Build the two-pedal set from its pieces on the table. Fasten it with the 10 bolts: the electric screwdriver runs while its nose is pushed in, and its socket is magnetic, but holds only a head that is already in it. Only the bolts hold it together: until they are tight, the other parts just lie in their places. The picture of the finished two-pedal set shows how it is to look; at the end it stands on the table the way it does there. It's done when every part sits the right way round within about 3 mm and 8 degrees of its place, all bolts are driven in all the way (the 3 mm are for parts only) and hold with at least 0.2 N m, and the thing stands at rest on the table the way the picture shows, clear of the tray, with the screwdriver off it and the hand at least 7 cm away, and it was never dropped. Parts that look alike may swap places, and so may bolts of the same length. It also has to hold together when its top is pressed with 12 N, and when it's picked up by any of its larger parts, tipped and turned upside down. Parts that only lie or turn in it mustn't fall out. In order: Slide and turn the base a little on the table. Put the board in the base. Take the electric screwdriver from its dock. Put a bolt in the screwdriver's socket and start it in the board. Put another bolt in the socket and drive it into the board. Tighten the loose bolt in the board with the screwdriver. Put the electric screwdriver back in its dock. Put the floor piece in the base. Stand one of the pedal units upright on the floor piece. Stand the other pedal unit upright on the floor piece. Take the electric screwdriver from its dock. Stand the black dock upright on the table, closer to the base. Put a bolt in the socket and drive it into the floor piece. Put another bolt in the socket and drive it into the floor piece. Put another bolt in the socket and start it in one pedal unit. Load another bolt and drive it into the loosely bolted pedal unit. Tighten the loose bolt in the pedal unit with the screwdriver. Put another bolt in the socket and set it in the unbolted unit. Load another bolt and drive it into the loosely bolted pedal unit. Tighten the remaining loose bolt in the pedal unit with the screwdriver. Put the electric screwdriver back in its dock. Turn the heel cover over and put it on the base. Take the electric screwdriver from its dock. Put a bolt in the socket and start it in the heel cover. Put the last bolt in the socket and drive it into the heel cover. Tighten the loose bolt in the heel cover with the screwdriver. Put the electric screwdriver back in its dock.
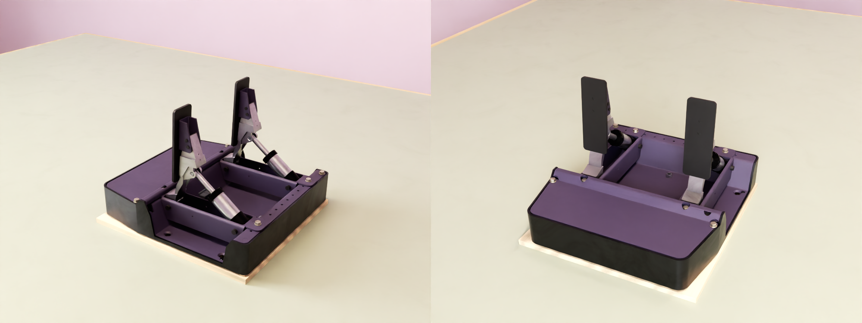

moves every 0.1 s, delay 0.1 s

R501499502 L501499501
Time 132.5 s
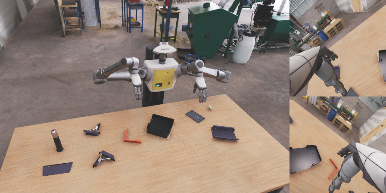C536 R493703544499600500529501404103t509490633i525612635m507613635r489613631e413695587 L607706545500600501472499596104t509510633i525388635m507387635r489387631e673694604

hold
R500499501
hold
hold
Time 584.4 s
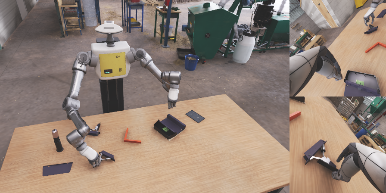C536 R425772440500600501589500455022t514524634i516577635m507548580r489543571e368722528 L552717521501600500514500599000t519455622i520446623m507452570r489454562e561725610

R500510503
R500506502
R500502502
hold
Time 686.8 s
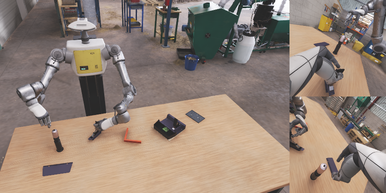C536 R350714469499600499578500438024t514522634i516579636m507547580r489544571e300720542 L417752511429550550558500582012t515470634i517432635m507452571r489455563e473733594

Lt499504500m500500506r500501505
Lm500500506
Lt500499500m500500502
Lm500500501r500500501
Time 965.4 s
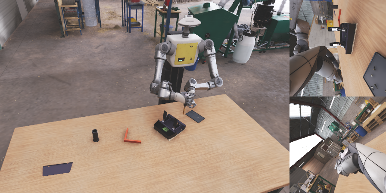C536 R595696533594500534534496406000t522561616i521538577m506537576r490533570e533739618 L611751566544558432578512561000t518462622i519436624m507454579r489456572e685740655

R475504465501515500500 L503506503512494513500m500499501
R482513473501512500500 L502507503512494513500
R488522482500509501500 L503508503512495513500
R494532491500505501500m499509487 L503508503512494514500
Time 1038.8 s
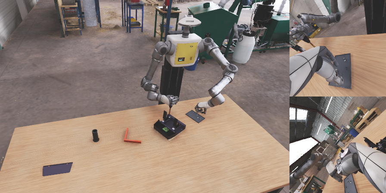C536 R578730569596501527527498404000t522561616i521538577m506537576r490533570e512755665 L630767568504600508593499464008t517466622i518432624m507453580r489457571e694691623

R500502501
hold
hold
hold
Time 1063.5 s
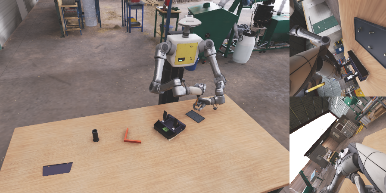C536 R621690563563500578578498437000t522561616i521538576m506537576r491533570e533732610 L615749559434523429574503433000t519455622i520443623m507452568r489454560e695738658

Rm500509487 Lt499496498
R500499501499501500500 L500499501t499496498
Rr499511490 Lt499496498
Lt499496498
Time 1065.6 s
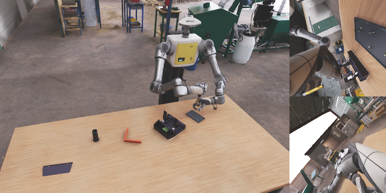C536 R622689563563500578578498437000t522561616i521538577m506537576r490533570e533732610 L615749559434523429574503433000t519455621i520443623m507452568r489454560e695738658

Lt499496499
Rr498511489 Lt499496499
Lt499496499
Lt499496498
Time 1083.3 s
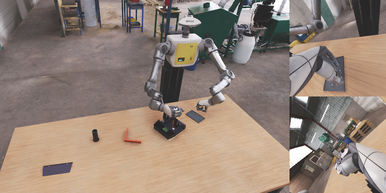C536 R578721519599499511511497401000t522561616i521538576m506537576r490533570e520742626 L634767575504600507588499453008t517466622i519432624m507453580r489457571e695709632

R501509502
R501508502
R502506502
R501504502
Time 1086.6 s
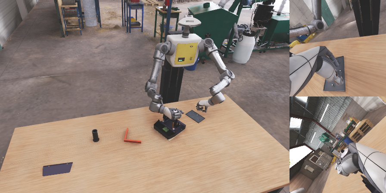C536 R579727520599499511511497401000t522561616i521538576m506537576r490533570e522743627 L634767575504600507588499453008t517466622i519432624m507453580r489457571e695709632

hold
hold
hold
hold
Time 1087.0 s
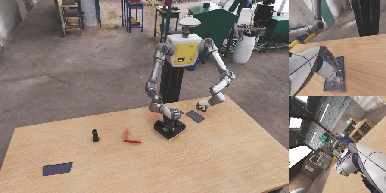C536 R579727520599499511511497401000t522561616i521538576m506537576r490533570e522743627 L634767575504600507588499453008t517466622i519432624m507453580r489457571e695709632

Rm499509487
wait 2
R500499501
R500500501m500509487
R500500502
R500500502
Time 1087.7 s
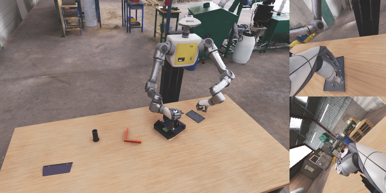C536 R579727520599499511511497401000t522561616i521538576m506537576r490533570e522743627 L634767575504600507588499453008t517466622i519432624m507453580r489457571e695709632

hold
hold
hold
Rm500509487
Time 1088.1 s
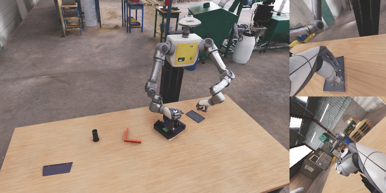C536 R579727520599500511511497401000t522561616i521538576m506537576r490533570e522743627 L634767575504600507588499453008t517466622i519432624m507453580r489457571e695709632

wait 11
Rm501509487
hold
hold
hold
Rm500509487
hold
hold
R500498501
R500497501
hold
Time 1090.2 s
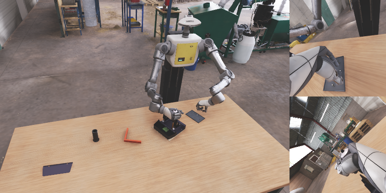C536 R579727520599500511511497401000t522561616i521538576m506537576r490533570e521743627 L634767575504600507588499453008t517466622i519432624m507453580r489457571e695709632

R501496501
Rm500509487
hold
R501499501
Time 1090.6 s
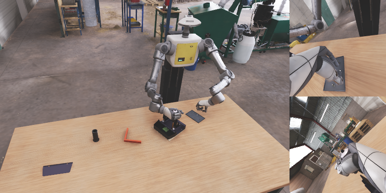C536 R579727520599499511511497401000t522561616i521538576m506537576r490533570e521743627 L634767575504600507588499453008t517466622i519432624m507453580r489457571e695709632

R501500501
hold
R501499502
R501499502
hold
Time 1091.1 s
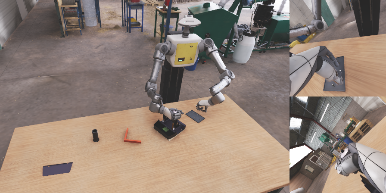C536 R579727520599500511511497401000t522561616i521538576m506537576r490533570e522743627 L634767575504600507588499453008t517466622i519432624m507453580r489457571e695709632

hold
hold
hold
hold
hold
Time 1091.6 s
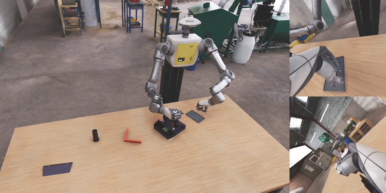C536 R579728520599500511511497401000t522561616i521538576m506537576r490533570e522743627 L634767575504600507588499453008t517466622i519432624m507453580r489457571e695709632

Rm499509487
R501498501
hold
R502499501
Rm500509487
hold
R501499501
hold
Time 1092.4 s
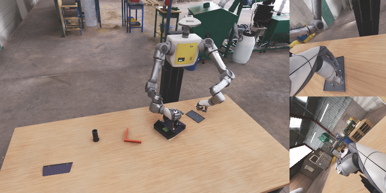C536 R579728519599500511511497401000t522561616i521538576m506537576r490533570e522743627 L634767575504600507588499453008t517466622i519432624m507453580r489457571e695709632

hold
hold
hold
hold
Rm501509487
hold
hold
hold
hold
hold
hold
hold
Rm500509487
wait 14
R501499502
R501500502m499509487
R501500502
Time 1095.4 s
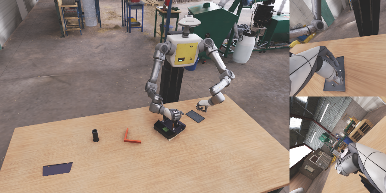C536 R579728519599500511511497401000t522561616i521538576m506537576r490533570e522743627 L634767575504600507588499453008t517466622i519432624m507453580r489457571e695709632

hold
hold
hold
hold
Rm500509488
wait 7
Rm501509487
hold
hold
hold
hold
hold
hold
Rm500509487
hold
hold
R500498501
R500497500
hold
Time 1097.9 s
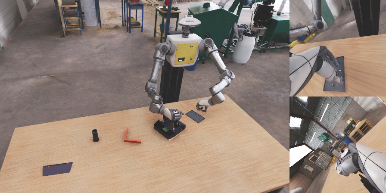C536 R579728519599500511511497401000t522561616i521538576m506537576r490533570e522743627 L634767575504600507588499453008t517466622i519432624m507453580r489457571e695709632

hold
R501499502
R500500502m499509488
hold
hold
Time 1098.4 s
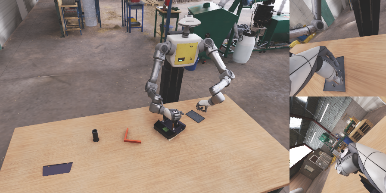C536 R579728519599500511511497401000t522561616i521538576m506537576r490533570e522743627 L634767575504600507588499453008t517466622i519432624m507453580r489457571e695709632

hold
hold
hold
Rm500509487
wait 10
Rm501509487
hold
hold
hold
hold
hold
Rm500509488
hold
hold
R500498501
R500497501
R501498500
hold
Rm499509487
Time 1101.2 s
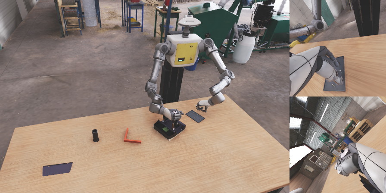C536 R579728519599500511511497401000t522561616i521538576m506537576r490533570e522743626 L634767575504600507588499453008t517466622i519432624m507453580r489457571e695709632

R501499502
hold
hold
hold
hold
hold
Rm500509487
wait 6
Rm501509488
hold
hold
hold
hold
hold
Rm500509487
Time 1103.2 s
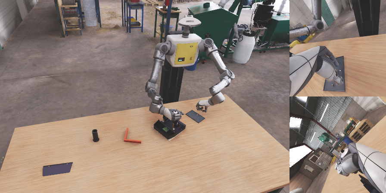C536 R579729519599500511511497401000t522561616i521538576m506537576r490533570e522743626 L634767575504600507588499453008t517466622i519432624m507453580r489457571e695709632

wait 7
Rm499509487
hold
R501500502
R501502503
R501504502
R501504502
R500503501
hold
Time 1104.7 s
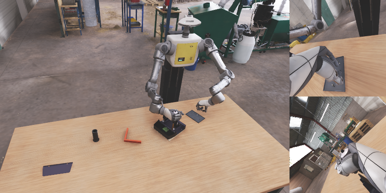C536 R579729519599501511511497401000t522561616i521538576m506537576r490533570e522743627 L634767575504600507588499453008t517466622i519432624m507453580r489457571e695709632

Rm500509488
hold
hold
hold
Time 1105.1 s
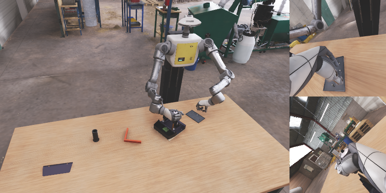C536 R579730519599501511511497401000t522561616i521538576m506537576r490533570e522743626 L634767575504600507588499453008t517466622i519432624m507453580r489457571e695709632

hold
hold
R499499502
R499496502m500509487
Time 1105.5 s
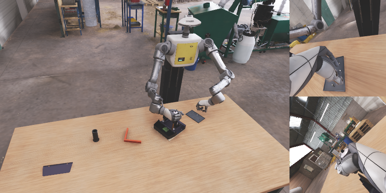C536 R579730519599501511511497401000t522561616i521538576m506537576r490533570e522743627 L634767575504600507588499453008t517466622i519432624m507453580r489457571e695709632

hold
hold
hold
hold
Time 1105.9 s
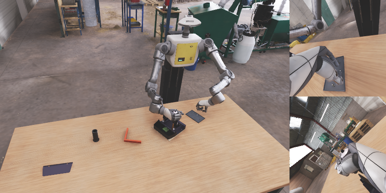C536 R579729519599500511511497401000t522561616i521538576m506537576r490533570e522743627 L634767575504600507588499453008t517466622i519432624m507453580r489457571e695709632

hold
hold
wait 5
R500499502500499500500m501509487
R500498503500497500500
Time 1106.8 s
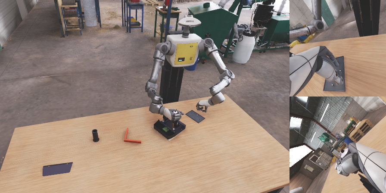C536 R579729519599500511511496401000t522561616i521538576m506537576r490533570e522743627 L634767575504600507588499453008t517466622i519432624m507453580r489457571e695709632

R500497504501495500500
R500495503
R501493502500500500500
R501489500500504500500
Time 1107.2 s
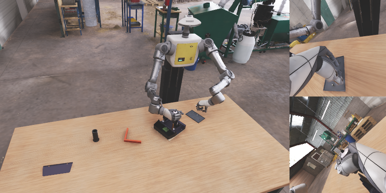C536 R579728520599499516516497401000t522561616i521538576m506537576r490533570e522742625 L634767575504600507588499453008t517466622i519432624m507453580r489457571e695709632

R501486500500505501500
R501487501m500509487
R501490501500502501500
R500494501
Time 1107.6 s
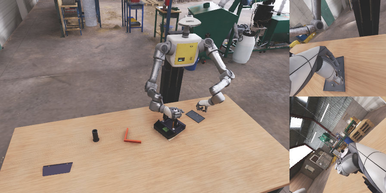C536 R579724519599500511511497401000t522561616i521538576m506537576r490533570e521742626 L634767575504600507588500453008t517466622i519432624m507453580r489457571e695709632

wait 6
Rm499509487
Ri500508483
hold
hold
hold
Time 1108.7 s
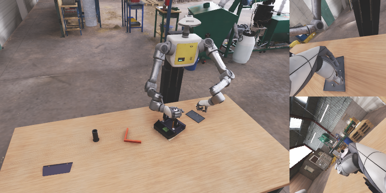C536 R579723519599499510510497401000t522561616i521538576m506537576r490533570e521742627 L634767575504600507588499453008t517466622i519432624m507453580r489457571e695709632

hold
hold
Ri501508484m500509488
hold
hold
hold
hold
Rm501509487
hold
hold
hold
hold
hold
hold
hold
Rm500509488
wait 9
Ri501508484m499509487
hold
hold
hold
hold
hold
hold
Rm500509487
hold
hold
hold
hold
hold
Rm501509488
L501501502
L501506502
L501513502
L501520501
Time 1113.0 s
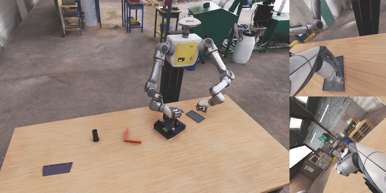C536 R579723519599499510510497401000t522561616i521538576m506537576r490533570e521742627 L634769575504600507588500453008t517466622i519432624m507453580r489457571e695710632

L500521501
L500514502
Rm500509487 L500506503
hold
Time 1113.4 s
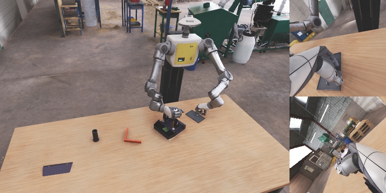C536 R579724519599499510510497401000t522561616i521538576m506537576r490533570e521742627 L634777575504600507588500453008t517466622i519432624m507453580r489457571e692713633

hold
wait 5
L501500501
Rm499509487 L500502501
L499504501
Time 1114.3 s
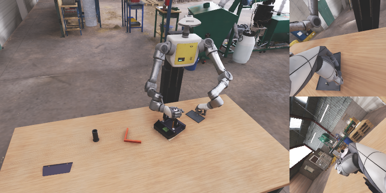C536 R579723519599499510510497401000t522561616i521538576m506537576r490533570e521742627 L634777575504600507588500453008t517466622i519432624m507453580r489457571e692713633

L497504499
L495502496
L494500494
L496499492
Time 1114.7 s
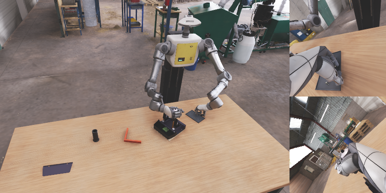C536 R579723519599499510510497401000t522561616i521538576m506537576r490533570e521742627 L632779574504600507588500453008t517466622i519432624m507453580r489457571e688713631

L498498491
Rm500509488 L500496492
L501493494
L501487497t500499499i500502499
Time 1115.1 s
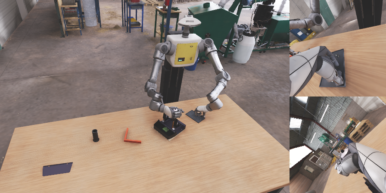C536 R579724519599499510510497401000t522561616i521538576m506537576r490533570e521742627 L631779570504600507588500453008t517466622i519432624m507453580r489457571e685711629

L499479502t500496499i500505498m500500498r500500498
L498476506t500495499m500500496r500500497e508490498
L497479506t500496499r500500497
L498486504t500501501i500498501m500500502r500500502
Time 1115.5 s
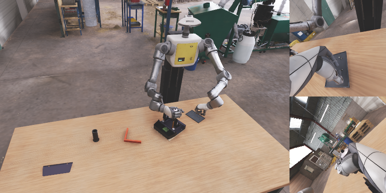C536 R579723519599499510510497401000t522561616i521538576m506537576r490533570e521742627 L631771570504600507588499453003t517463621i519436622m507453578r489457570e687709629

Rm501509487 L499493503m500500502
R501498501 Lm500500502
Lm500500502
hold
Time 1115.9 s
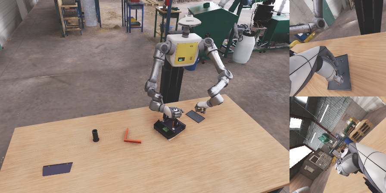C536 R579724519599499510510497401000t522561616i521538576m506537576r490533570e521742627 L630768570504600507588499453004t517464622i519434623m507453579r489457572e689707629

hold
hold
hold
Rm500509488
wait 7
Rm499509487
hold
hold
hold
hold
hold
hold
Rm500509487
hold
hold
hold
hold
hold
Rr500511489
Rm501509488
hold
hold
hold
hold
Rr499511489
hold
Rm500509487
Ri500509485 L500500502
L500504502
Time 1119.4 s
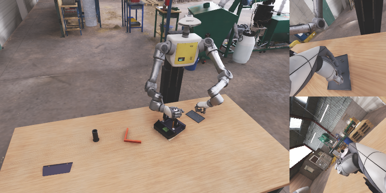C536 R579723519599499510510497401000t522561616i521538576m506537576r491533570e521742627 L630768571504600507588499453004t517464622i519434623m507453580r489457572e689707629

L500509502500501500500
L499516502
L498521502500501500500
Rm499509487r499511489 L499518501500501500500
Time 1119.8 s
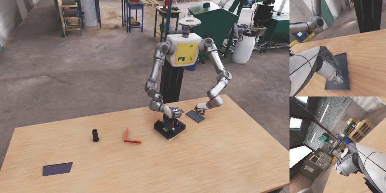C536 R579723519599499510510497401000t522561616i521538577m506537576r490533570e521742627 L630773571504600507588500452004t517464622i519434623m507453580r489457572e687709629

L500511501
L501505502
L501501502
Ri501508484
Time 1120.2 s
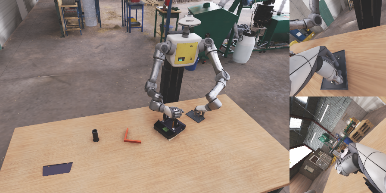C536 R579723519599499510510497401000t522561616i521538577m505537576r490533570e521742627 L630778571504600507587500452004t517464622i519434623m507453580r489457572e683711629

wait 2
Rm500509488
hold
L501499502
L501501501
L501503501
Rm501509487 L500503501
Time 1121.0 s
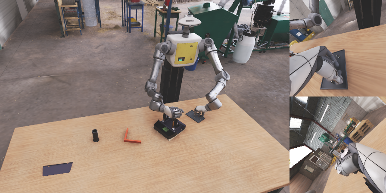C536 R579723519599499510510497401000t522561616i521538576m506537576r490533570e521742627 L630779570504600507588500452004t517464622i519434623m507453580r489457572e683711629

L500502502
hold
hold
hold
hold
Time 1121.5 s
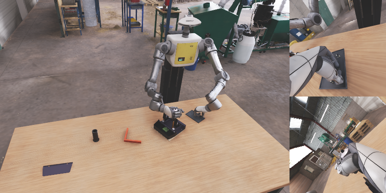C536 R579723519599499510510497401000t522561616i521538576m506537576r490533570e521742627 L630780570504600507587500452003t517463622i518434623m507453580r489457572e683711629

hold
Rm500509488
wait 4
Lt500498500i499501500
Lt500499500i500501500
Lt500496499i500504499m500500499r500500498
L501498501t500493498i501507498m500500496r500500497
Ri501508485m499509487 Lt501494498i501505498r500500497
Lt500494498i501505498m500500496r500500497
Lt500495499i501505499m500500497r500500497
